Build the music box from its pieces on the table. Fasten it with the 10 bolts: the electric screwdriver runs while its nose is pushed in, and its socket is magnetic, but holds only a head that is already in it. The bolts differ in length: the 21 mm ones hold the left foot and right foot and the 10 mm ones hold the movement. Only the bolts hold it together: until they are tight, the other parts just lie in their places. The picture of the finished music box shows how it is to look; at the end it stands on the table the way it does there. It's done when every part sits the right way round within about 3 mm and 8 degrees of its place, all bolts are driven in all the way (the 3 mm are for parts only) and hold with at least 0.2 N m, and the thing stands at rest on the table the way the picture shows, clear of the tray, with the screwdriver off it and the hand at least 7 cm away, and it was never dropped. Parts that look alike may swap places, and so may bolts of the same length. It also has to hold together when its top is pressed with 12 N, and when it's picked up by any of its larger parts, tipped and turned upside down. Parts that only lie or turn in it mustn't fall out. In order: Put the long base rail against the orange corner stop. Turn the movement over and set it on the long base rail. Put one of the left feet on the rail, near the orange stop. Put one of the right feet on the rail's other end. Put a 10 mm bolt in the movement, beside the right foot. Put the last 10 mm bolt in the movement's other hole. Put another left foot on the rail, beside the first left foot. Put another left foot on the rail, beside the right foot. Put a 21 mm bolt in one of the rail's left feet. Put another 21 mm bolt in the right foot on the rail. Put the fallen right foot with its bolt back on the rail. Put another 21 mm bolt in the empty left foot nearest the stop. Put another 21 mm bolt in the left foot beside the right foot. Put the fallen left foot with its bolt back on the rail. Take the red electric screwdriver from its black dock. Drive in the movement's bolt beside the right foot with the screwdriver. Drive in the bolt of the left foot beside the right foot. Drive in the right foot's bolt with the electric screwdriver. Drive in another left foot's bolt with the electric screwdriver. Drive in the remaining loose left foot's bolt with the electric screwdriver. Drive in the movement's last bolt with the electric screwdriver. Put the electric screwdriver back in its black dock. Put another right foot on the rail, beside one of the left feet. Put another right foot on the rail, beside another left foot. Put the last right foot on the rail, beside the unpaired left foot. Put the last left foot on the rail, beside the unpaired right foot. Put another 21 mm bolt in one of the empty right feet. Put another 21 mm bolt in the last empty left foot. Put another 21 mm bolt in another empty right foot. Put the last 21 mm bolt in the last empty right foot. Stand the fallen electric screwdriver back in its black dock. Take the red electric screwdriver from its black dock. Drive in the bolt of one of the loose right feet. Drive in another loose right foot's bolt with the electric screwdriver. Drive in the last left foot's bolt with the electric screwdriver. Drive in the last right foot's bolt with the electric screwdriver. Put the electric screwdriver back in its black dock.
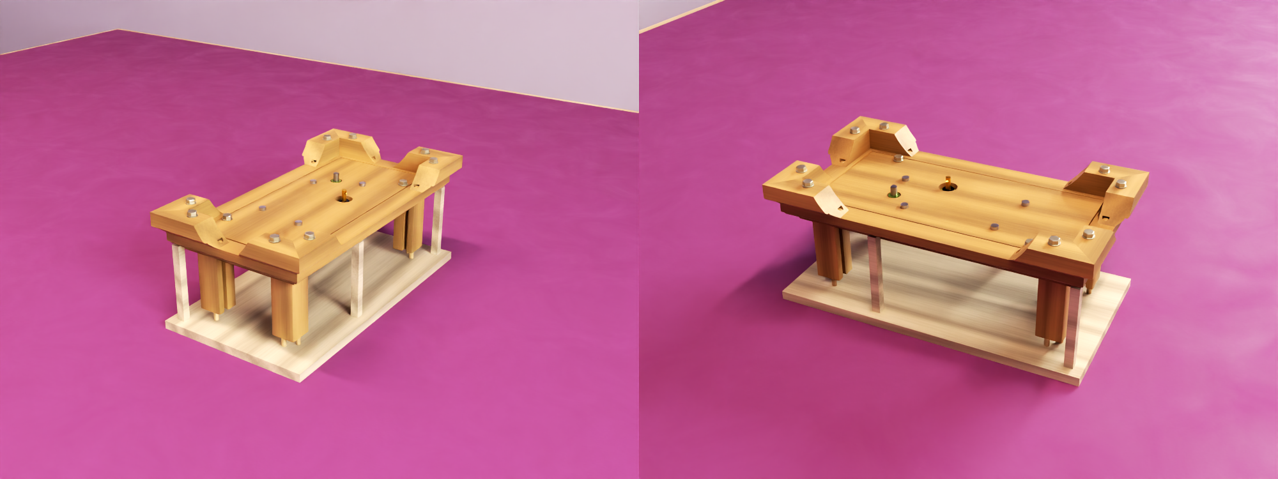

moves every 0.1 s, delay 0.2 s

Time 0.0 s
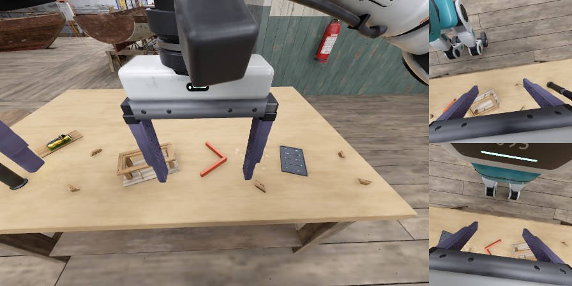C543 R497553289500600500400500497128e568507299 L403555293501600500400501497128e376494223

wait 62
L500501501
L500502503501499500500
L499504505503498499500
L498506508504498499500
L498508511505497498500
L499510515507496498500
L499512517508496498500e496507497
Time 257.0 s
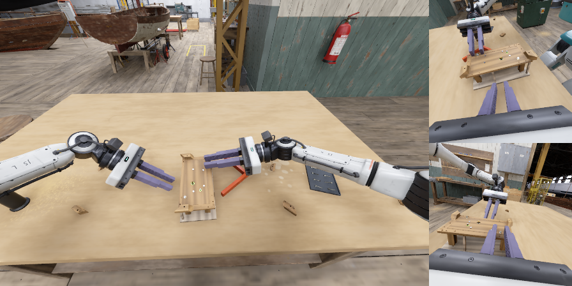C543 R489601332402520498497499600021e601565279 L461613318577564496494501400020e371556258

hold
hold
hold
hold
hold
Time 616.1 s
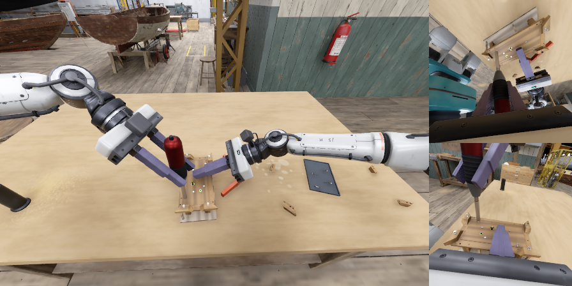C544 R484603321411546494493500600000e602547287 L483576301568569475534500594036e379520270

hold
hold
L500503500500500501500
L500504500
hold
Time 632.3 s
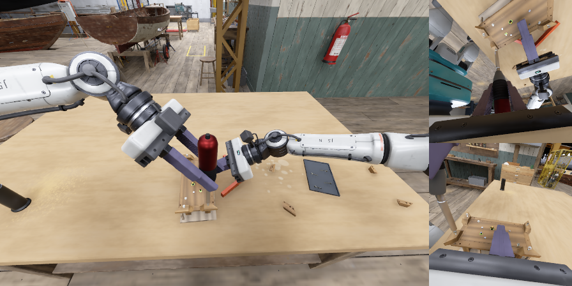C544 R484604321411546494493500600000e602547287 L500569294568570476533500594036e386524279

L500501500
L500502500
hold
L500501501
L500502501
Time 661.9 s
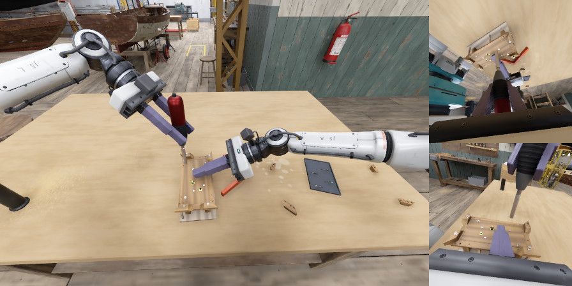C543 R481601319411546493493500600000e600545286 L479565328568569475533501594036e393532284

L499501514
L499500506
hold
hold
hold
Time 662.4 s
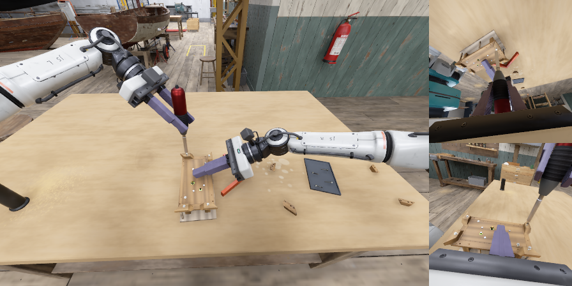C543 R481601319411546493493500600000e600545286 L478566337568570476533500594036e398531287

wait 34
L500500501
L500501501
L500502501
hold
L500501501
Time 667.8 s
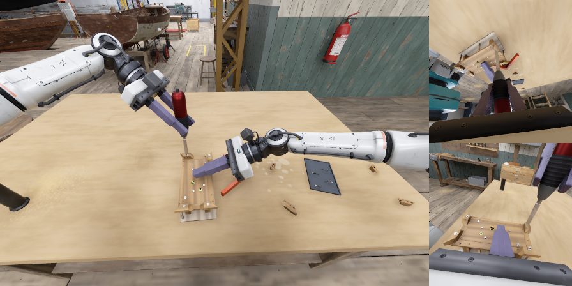C543 R481601319411546494493500600000e600545286 L478569337568570476533500594036e398533287

L500501502500496500500
L501501503500489500500
L501501503500483500500
L500499504500482500500
L499499505500482500500
L499499505500482500500
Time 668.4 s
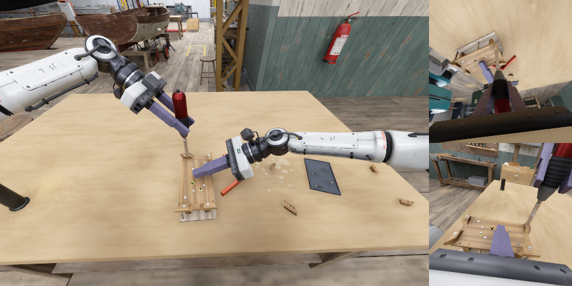C543 R481601319411546494493500600000e600545286 L478569338571570489515500599036e389533282

L499499503500486500500
hold
L500499500499503500500
L500499498500511500500
L500499497500517501500
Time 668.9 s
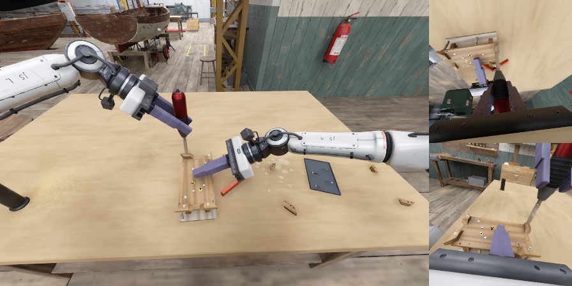C543 R481601319411546493493500600000e600545286 L478569339572570505493500600036e385532278

L500499497500518501500
L500499497500518500500
L499499497501518500500
L499499497500514500500
hold
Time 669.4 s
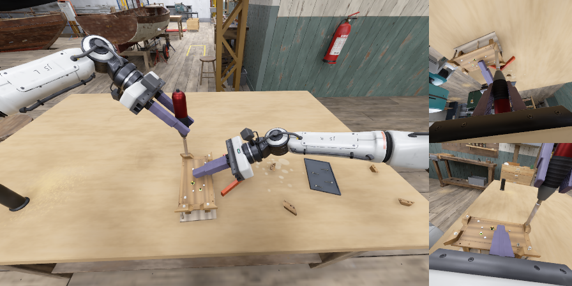C543 R481601319411546493493500600000e600545286 L478569338570570482524500597036e395533286

L500500500500501500500
hold
hold
hold
L500501500
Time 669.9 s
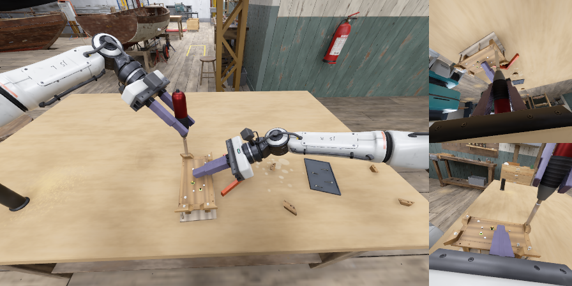C543 R482601319411546493493500600000e600545286 L478569337568570476533500594036e398533287

L500503500
L500506500
L499508501
hold
L500506501
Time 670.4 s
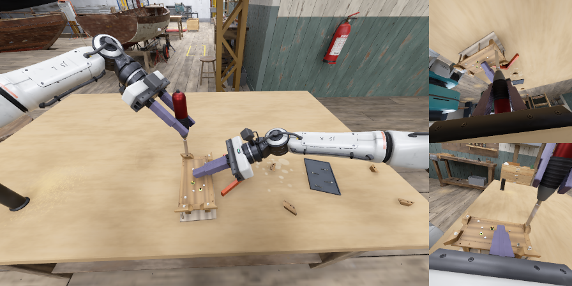C543 R481601319411546494493500600000e600545286 L478570337568570476533500595036e398533287

L500506500
hold
hold
L500506501
hold
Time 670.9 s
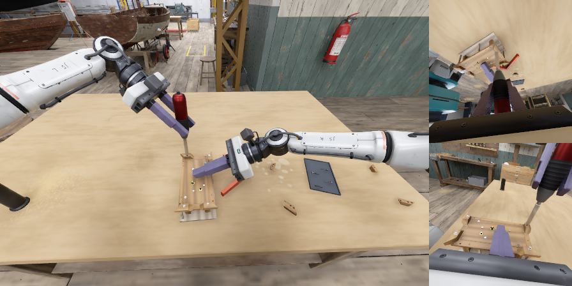C543 R481601320411546494493500600000e600545286 L478570337568570476533500595036e398534287

hold
hold
hold
hold
hold
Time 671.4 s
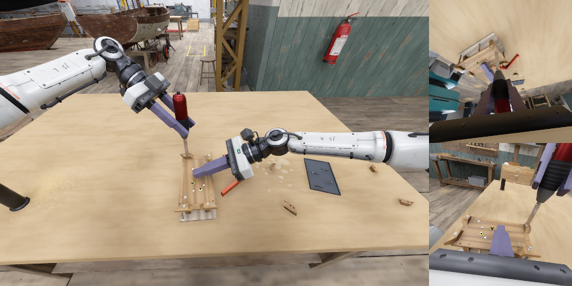C543 R481601320411546494493500600000e600545286 L478570337568569476533500595036e398534287

hold
L499506500
L499507500
L500507501
hold
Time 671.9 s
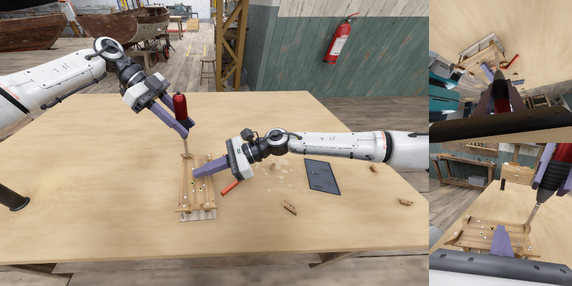C543 R481601320411546494493500600000e600545286 L478570337568569477533500595036e397534287

L500507501
hold
L500508500
hold
hold
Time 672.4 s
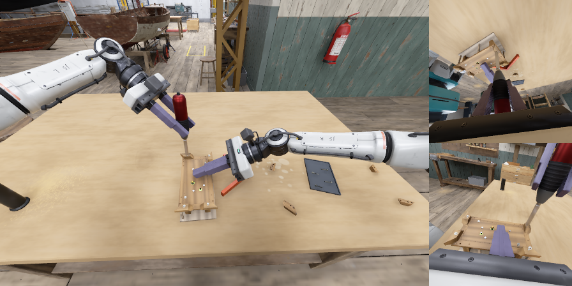C543 R481601320411546494493500600000e600545286 L478571337568569476533500595036e398534287

hold
L500508501
hold
hold
hold
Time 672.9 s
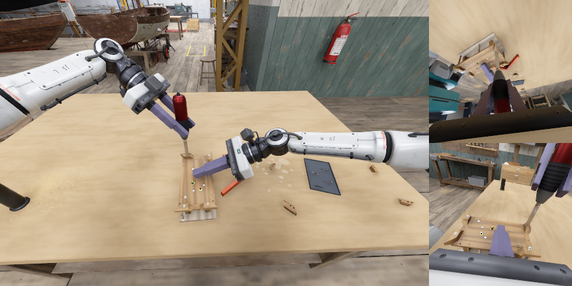C543 R481601320411546494493500600000e600545286 L478571337568569476533500595036e398534287

L500508500
hold
L500508501
L500509501
hold
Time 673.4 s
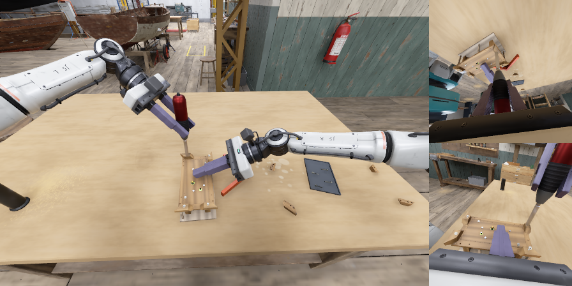C543 R481601320411546494493500600000e600545286 L478571337568569477533500595036e398534287

hold
L500508500
hold
hold
L500508501
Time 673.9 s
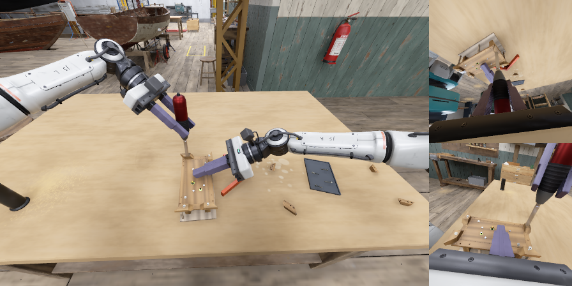C543 R481601320411546494493500600000e600545286 L478571337568569477533500595036e397534287

hold
hold
hold
hold
hold
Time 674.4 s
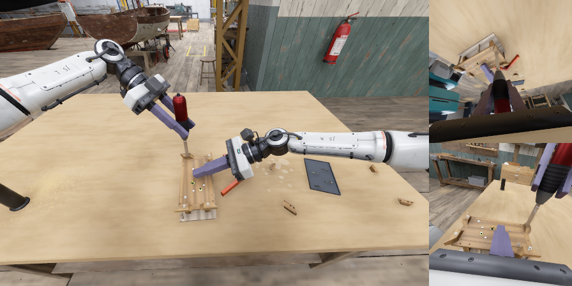C543 R481601320411546494493500600000e600545286 L478571337568569476533500595036e398534287

hold
L500508501
hold
hold
hold
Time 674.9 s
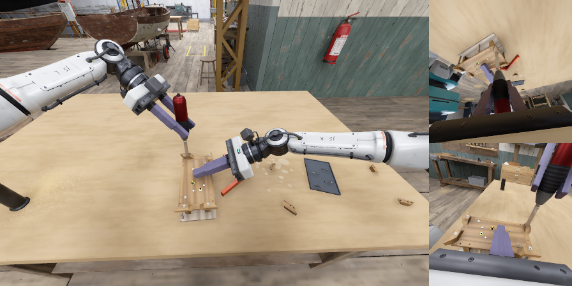C543 R481601320411546494493500600000e600545286 L478572337568569476533500595036e398534287

hold
L500508500
hold
hold
L500508501500501501500
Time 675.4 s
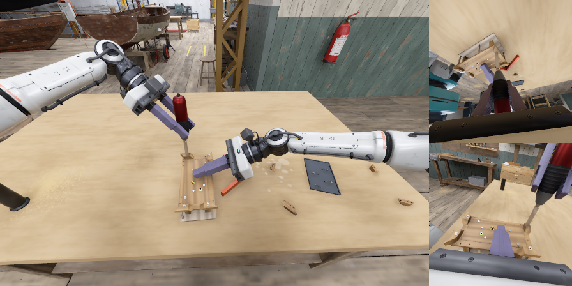C543 R481601320411546494493500600000e600545286 L478572337568569477532500595036e397535287

hold
L500508501
hold
hold
hold
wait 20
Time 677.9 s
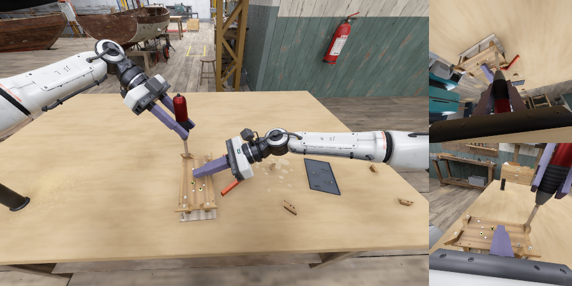C543 R481601320411546494493500600000e600545286 L478572337568570476533500594036e398534287

hold
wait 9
L500507501
L500504501
L500501501
L500498501
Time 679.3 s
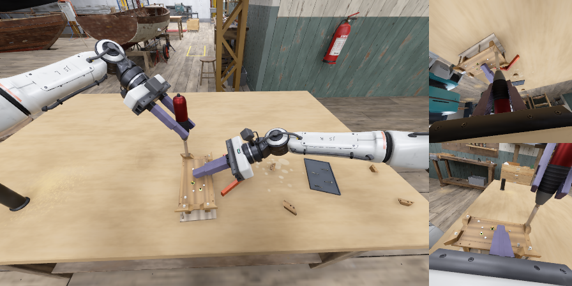C543 R481601320411546493493500600000e600545286 L478572337568570476533500594036e398534287

L500496501
L499494501
L500490501
L501488500
L506493499
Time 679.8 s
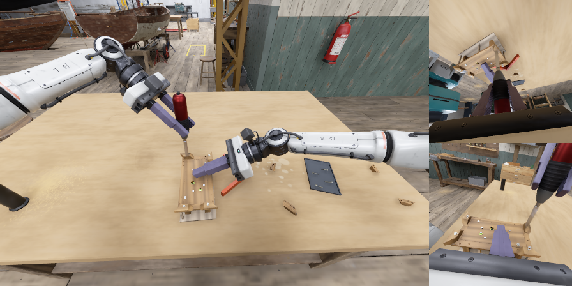C543 R481601319411546493493500600000e600544286 L478569337568570476533500594036e398533287

L517495498
L528495497
L535497497
L536500497
L528501498
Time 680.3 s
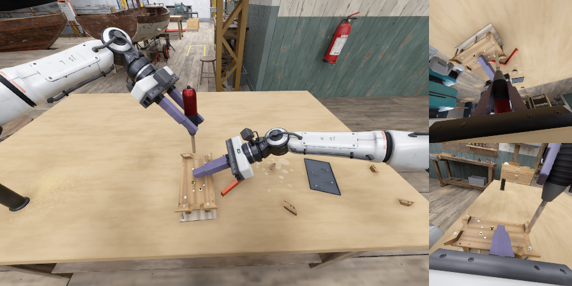C543 R482601319411546493493500600000e600545286 L489566336567570476533500594036e403531290

L517500499
L507500500
hold
hold
hold
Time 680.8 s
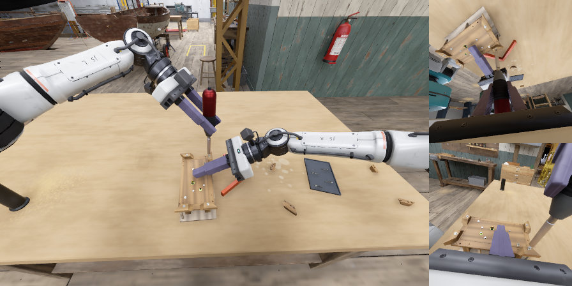C543 R481601319411546493493500600000e600545286 L498567335567570476533500594036e408531292

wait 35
L500500501
hold
L500500500
L500501500
hold
L500502500
hold
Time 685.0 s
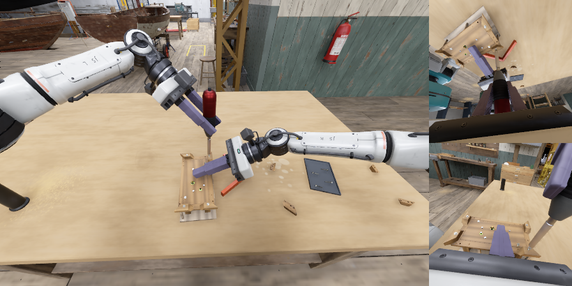C543 R481601319411546493493500600000e600545286 L498567335567570476533500594036e408532292

L500501500
L500501501
L499502501
hold
hold
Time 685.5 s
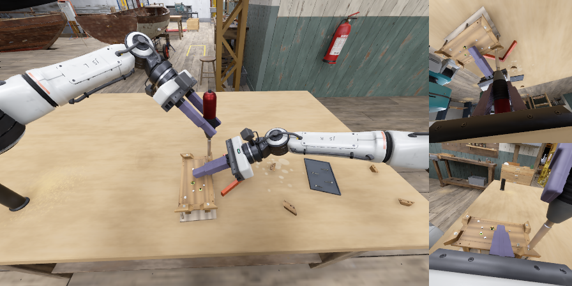C543 R481601319411546493493500600000e600545286 L498568335567570476533500594036e408532292

L500500500
hold
hold
hold
hold
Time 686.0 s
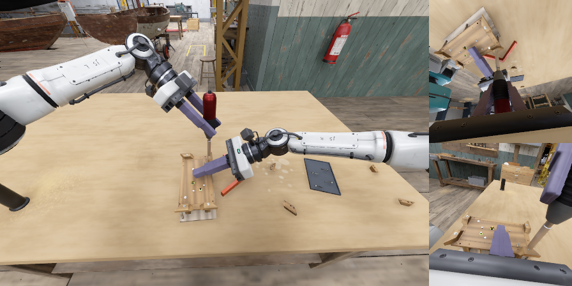C543 R481601319411546494493500600000e600545286 L498569335567570476533500594036e407532292

L500499501
L500498501
L500496500
hold
hold
L500501501
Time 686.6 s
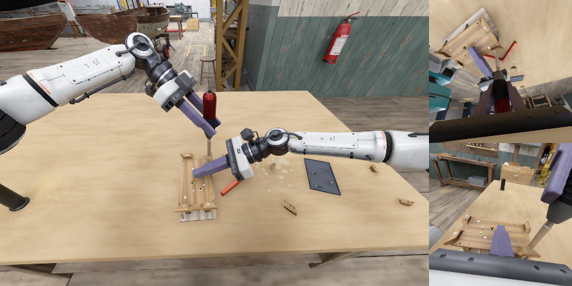C543 R481601319411546493493500600000e600545286 L498568335567570476533500594036e408532292

L500503501
hold
hold
hold
hold
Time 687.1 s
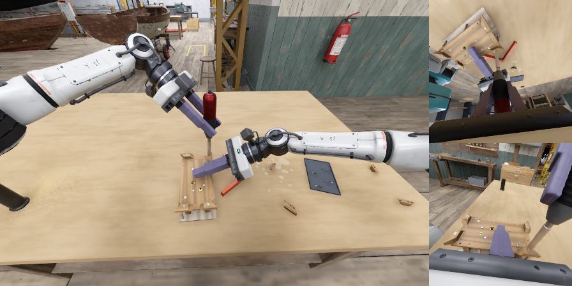C543 R481601319411546493493500600000e600545286 L498569335567570476533500594036e408532292

hold
hold
L500502500
L500505501
L499507501
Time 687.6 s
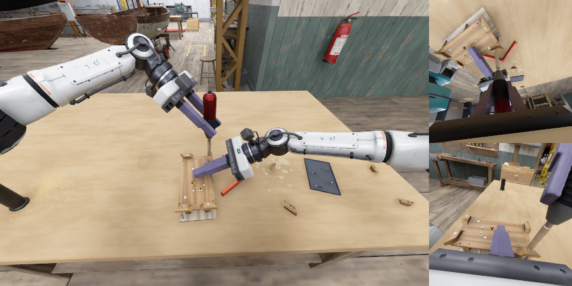C543 R481601319411546493493500600000e600545286 L498569335567570476533500594036e408533292

L499509501
hold
hold
L499507501
hold
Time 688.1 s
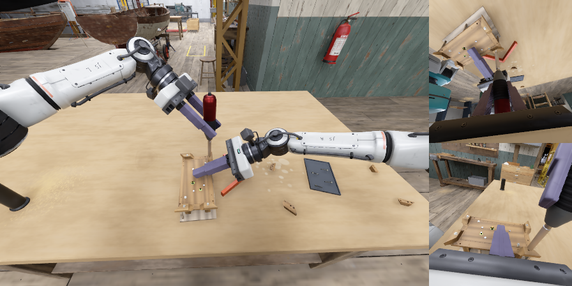C543 R482601320411546494493500600000e600545286 L498570335568569476533500594036e408533292

hold
hold
hold
hold
hold
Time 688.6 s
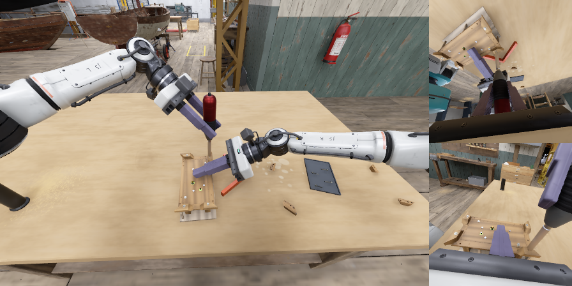C543 R481601320411546494493500600000e600545286 L498570335568569476533500594036e407533292

hold
hold
hold
L500507501
hold
